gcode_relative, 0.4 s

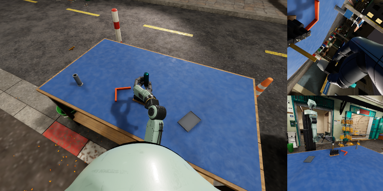R 643 -72 234, 92 -38 -13, 37 93 -7, 23, tips 19 32 149, 29 74 150, 5 74 150, -16 73 146. Base. Camera 103 -7 810, 61 -6 -79, -10 -100 0

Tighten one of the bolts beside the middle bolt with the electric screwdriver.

G91 G1 X0.7 Y-0.1 Z-2.1 A0.0 B0.0 C0.0 S8.5
M100 (thumb) 0.5 1.0 -0.1
M100 (ring) 0.1 -1.1 -0.3
